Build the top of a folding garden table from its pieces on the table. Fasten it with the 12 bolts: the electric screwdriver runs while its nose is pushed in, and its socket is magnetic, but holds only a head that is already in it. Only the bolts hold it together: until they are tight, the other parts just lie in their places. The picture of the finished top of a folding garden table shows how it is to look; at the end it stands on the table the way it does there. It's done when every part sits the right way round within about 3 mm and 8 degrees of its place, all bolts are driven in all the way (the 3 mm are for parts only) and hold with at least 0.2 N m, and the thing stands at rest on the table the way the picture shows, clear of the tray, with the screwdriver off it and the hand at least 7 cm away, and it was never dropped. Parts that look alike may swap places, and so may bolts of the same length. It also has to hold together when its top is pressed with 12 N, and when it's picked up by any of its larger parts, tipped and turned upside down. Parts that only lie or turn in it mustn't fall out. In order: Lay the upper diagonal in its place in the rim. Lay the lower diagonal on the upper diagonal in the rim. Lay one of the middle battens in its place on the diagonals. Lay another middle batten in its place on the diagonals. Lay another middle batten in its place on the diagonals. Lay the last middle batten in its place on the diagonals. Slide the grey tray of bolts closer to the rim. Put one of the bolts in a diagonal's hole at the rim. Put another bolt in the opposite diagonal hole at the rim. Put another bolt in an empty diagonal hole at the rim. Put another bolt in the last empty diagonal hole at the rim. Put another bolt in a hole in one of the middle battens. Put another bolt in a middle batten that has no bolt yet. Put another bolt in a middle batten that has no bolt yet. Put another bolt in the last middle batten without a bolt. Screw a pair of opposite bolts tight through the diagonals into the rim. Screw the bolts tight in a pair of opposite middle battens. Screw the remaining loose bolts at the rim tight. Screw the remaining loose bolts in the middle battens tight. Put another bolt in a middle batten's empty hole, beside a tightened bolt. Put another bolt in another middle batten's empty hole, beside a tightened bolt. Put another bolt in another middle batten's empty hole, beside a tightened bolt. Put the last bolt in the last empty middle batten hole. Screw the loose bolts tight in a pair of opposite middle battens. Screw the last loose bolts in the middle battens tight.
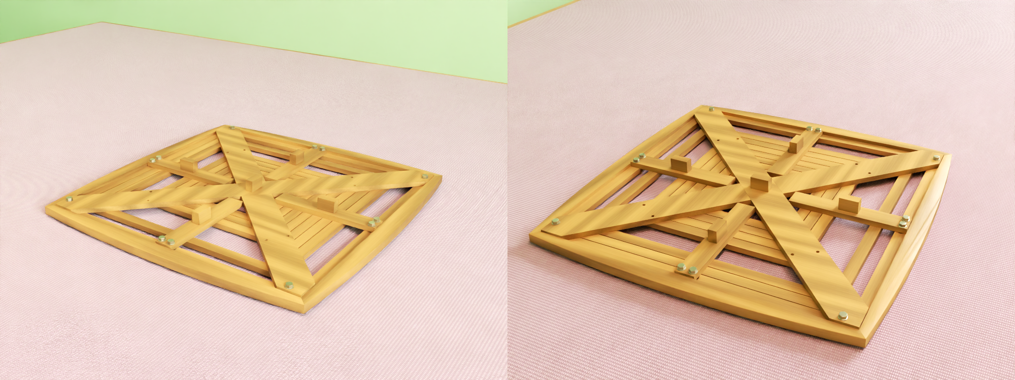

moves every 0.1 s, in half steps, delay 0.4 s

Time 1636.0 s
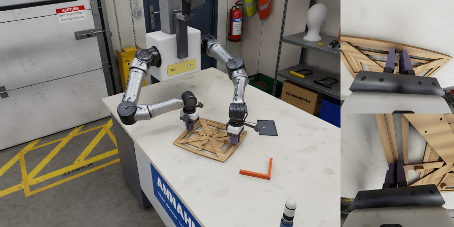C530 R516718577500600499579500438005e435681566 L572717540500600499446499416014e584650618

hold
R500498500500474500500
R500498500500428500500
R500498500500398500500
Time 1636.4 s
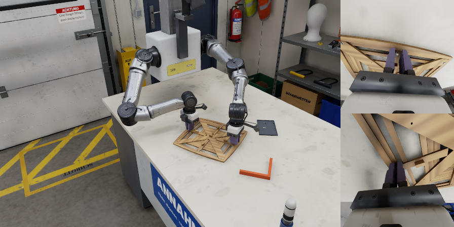C530 R515718577499600499566500424005e436682567 L572717540500600499446499416014e584650618

R500500500500388500500
R500500500500388500500e500470486
R500500500500388500500
R502498500500388500500
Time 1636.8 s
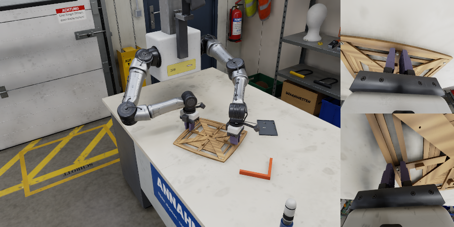C530 R516717577499600499582500443017e435681566 L572717540500600499446499416014e584650618

R500498500500386500500
R500500500502388500500
R500500500502388500500
R500500498500388500500
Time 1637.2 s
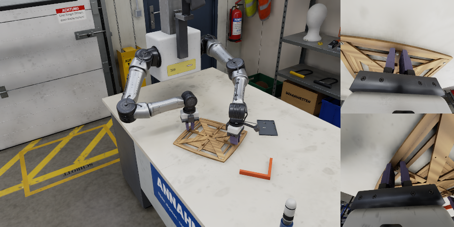C530 R516718577500600499597500525017e436675563 L572717540500600499446499416014e584650618

R500500500500388500500e502474490
R500500500500388500500
R500500500500388500500
R500500500500386500500
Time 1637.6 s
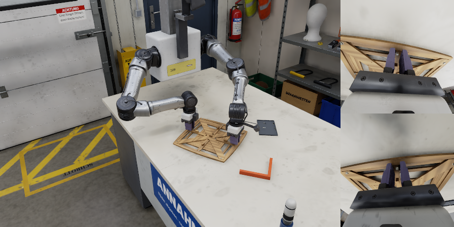C530 R517717578501600500544499590017e436670561 L572717540500600499446499416014e584650618

R500500500500386500500
R500500500502388500500
R500500500502388500500e504476492
R500500500500388500500 Le500494500
